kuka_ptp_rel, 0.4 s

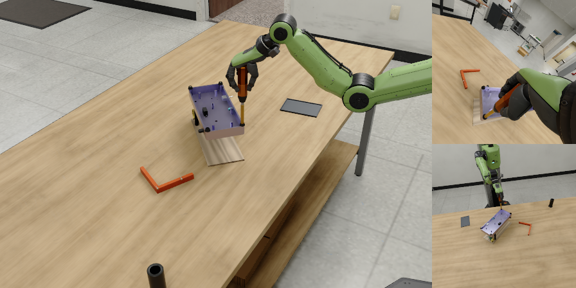R joints 60 3 73 -94 3, 717 -183 283, 4 0 -100, 100 -8 4, 20, tips 6 29 123, 24 59 124, 8 68 125, -10 44 56. Torso joints 663. Base. Camera 460 996 937, 23 -78 -58, -97 -26 -4

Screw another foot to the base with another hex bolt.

PTP_REL {A1 -0.05, A2 -0.01, A3 -0.16, A4 0.20, A5 -0.01}
GRIP(5.4)
SET_thumb({thumb_x 3.5, thumb_y 1.2, thumb_z -0.3})
SET_index({index_x -0.1, index_y -1.2, index_z 0.0})
